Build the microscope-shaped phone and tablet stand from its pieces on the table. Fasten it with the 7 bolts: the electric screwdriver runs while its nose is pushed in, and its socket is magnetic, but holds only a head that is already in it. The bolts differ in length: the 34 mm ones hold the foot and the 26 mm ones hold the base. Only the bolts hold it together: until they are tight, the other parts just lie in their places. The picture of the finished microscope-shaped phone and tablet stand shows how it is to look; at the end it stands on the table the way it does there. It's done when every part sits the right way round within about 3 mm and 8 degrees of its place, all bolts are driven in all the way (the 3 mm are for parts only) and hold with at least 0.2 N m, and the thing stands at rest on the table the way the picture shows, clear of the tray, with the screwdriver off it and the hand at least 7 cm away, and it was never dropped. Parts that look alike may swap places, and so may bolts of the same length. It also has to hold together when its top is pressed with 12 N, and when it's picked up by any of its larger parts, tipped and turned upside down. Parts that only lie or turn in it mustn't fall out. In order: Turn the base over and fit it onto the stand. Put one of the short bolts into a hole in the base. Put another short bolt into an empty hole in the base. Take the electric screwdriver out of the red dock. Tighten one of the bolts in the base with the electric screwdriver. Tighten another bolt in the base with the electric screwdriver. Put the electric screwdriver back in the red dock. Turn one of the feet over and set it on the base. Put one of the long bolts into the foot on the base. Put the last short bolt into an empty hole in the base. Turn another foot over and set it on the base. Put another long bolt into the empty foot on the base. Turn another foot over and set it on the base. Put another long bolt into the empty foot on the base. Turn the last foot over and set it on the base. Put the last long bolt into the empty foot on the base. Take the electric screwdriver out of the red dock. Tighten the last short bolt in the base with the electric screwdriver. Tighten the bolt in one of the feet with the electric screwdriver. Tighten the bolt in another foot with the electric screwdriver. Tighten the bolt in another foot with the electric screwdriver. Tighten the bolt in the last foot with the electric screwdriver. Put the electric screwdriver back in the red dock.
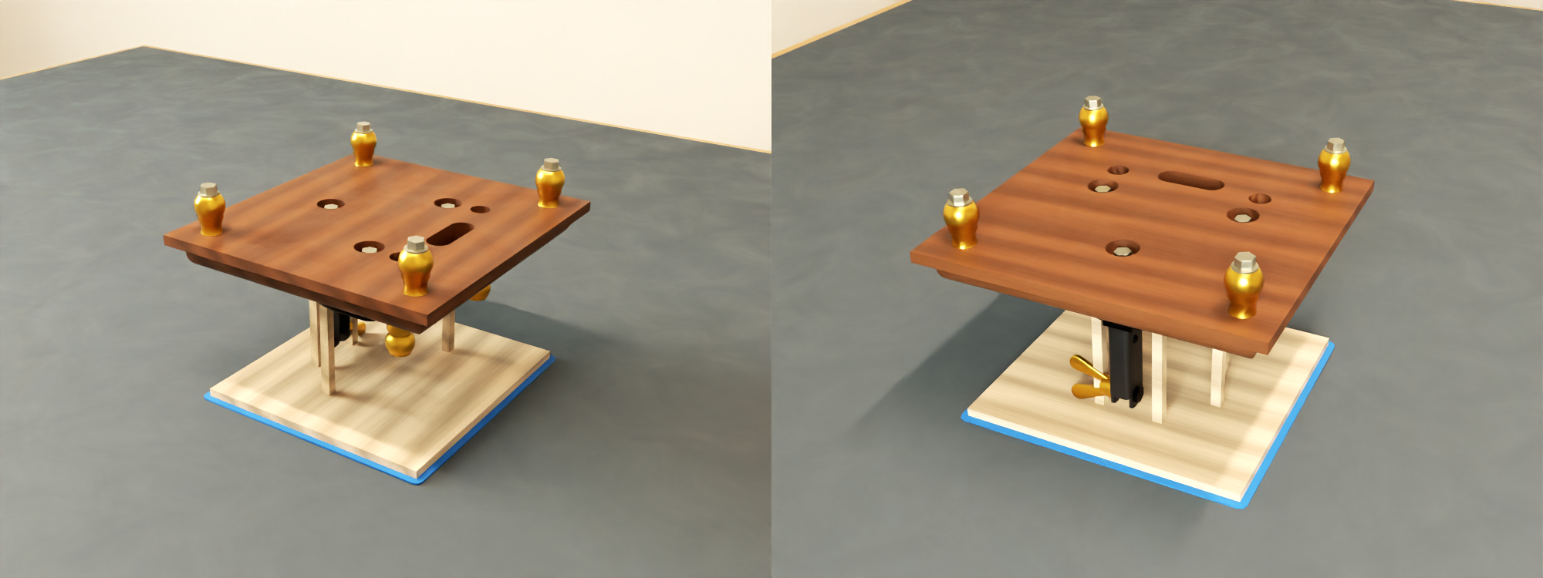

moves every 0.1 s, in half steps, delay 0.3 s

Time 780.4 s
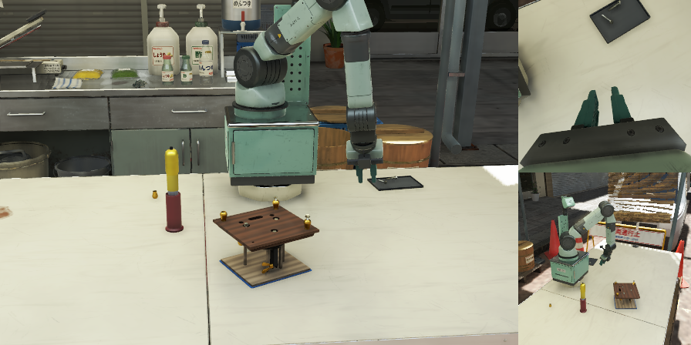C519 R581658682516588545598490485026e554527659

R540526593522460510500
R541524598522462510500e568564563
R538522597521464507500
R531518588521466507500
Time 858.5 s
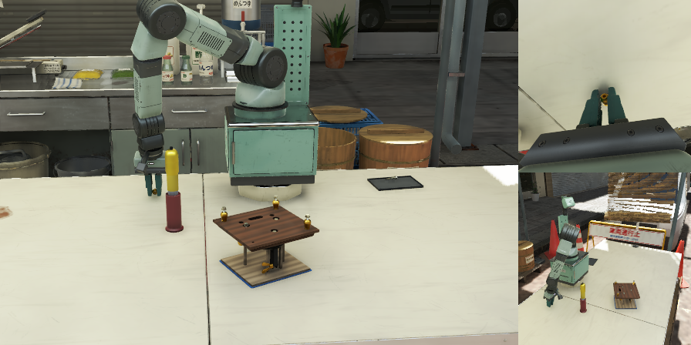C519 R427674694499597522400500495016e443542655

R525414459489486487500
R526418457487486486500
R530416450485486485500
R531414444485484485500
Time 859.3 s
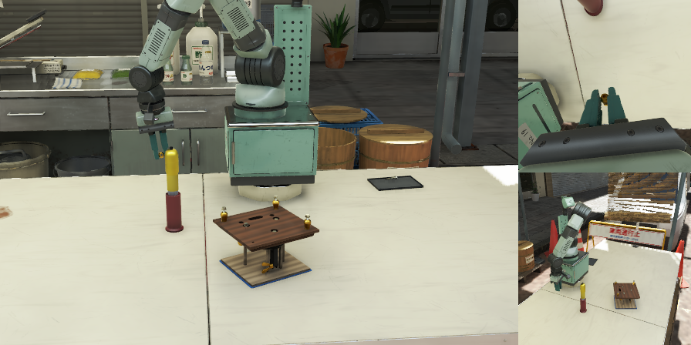C519 R437639677512599507404514475016e473517656

R541436427483482481500
R544440421483482481500
R543448423482482483500
R544454421482482483500
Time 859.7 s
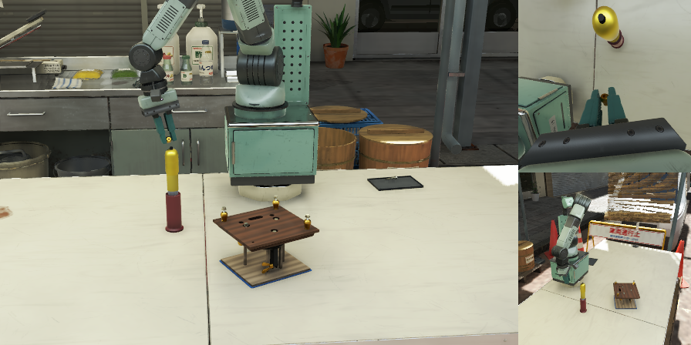C519 R445624663523597498410521462016e484507663

R547460419482482483500
R551464412482480483500
R550472414482480483500
R550478414481482480500
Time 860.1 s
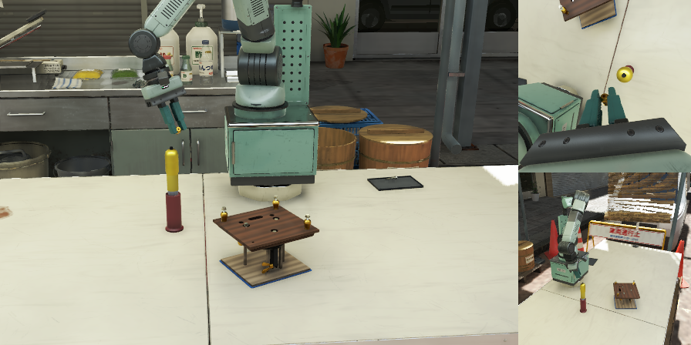C519 R454613647536593491419526447016e489503669

R550486414481482480500
R552490410480480482500
R550498414480480482500e499528456
R550506414480482482500
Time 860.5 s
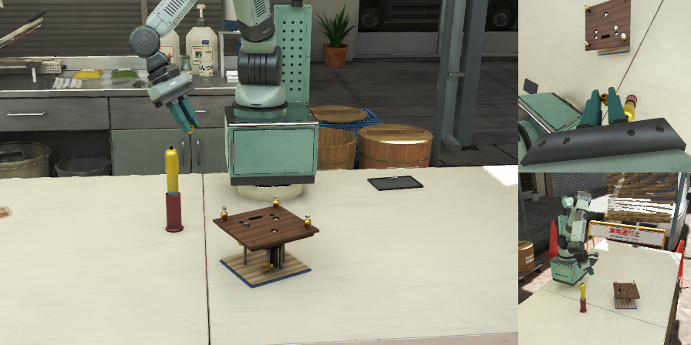C519 R465608628549586485431528433016e491504667

R550516414482482483500
R550520414480482482500
R553526417481480480500
R551532421481480480500
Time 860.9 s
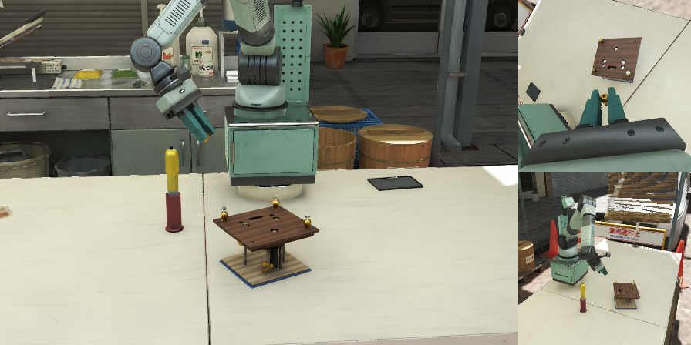C519 R476608610562577482445526420016e490509658

R544540424480482482500
R541548427480482482500
R540556428480480482500
R541562431480480482500
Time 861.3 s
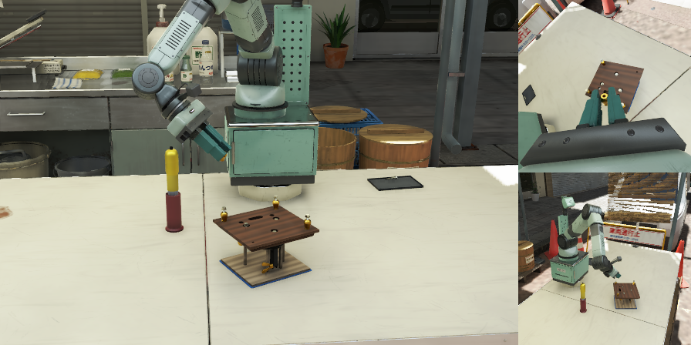C519 R487613593574565484462521410016e487520647

R539568435482482483500
R532568442482484483500
R527568451484484484500
R521570459485484485500
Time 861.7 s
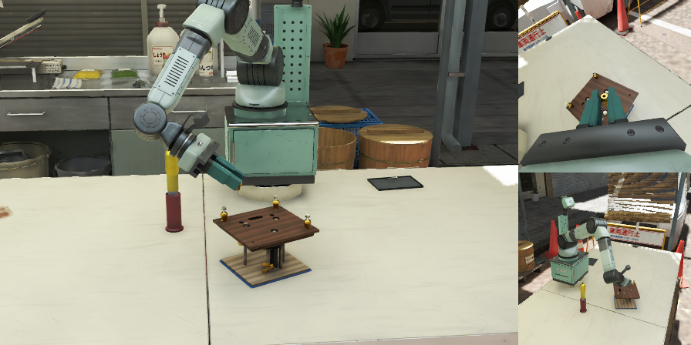C519 R496625578584552487478512403016e482537635

R517556470488488489500
R512538479492494493500
R507524488495498497500
R504516493
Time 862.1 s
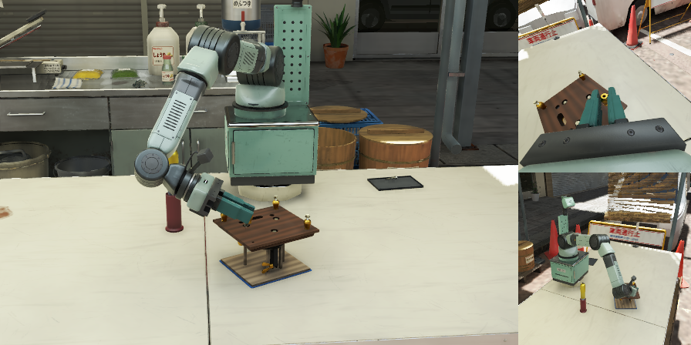C519 R502640568591541493491503400016e478559626

R500506496498500499500
hold
hold
hold
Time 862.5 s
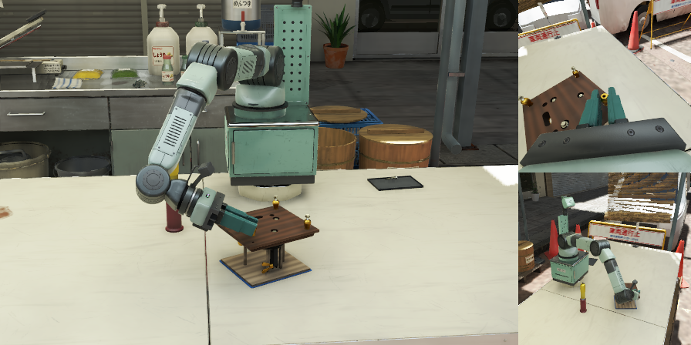C519 R503644565592539494493500400016e477568625

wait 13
R500502500
R500504500e506508497
R501508498
R503508499
R503508499
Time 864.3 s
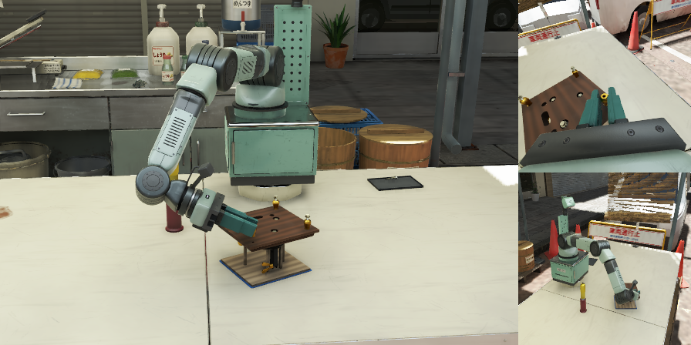C519 R503644565592538494493500400016e477569625

R501508498
R501508498
R500506500
R500504500
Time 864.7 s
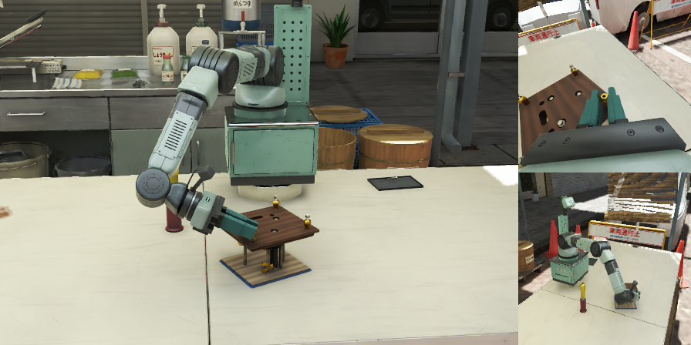C519 R503646565592538494493500400016e477571624

R498504499
R501506498
hold
R500500500
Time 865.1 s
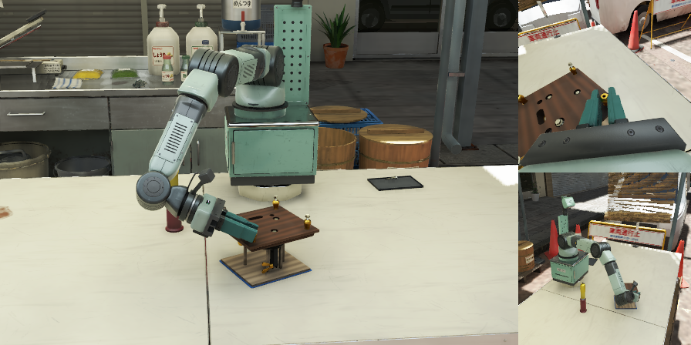C519 R503647565592538494493500400016e477572624

hold
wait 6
R500500500500500500515
R500500500500500500514
hold
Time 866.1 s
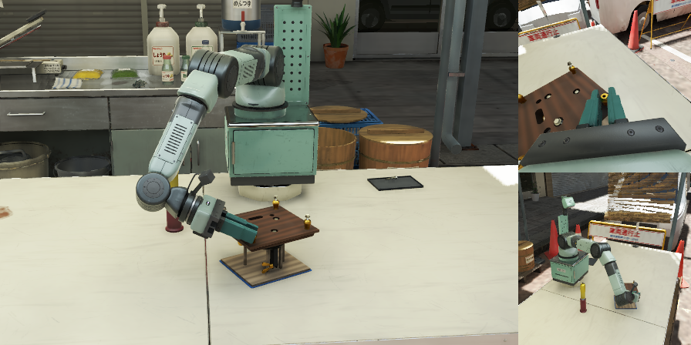C519 R503648565592538494493500400016e477572624

hold
hold
hold
hold
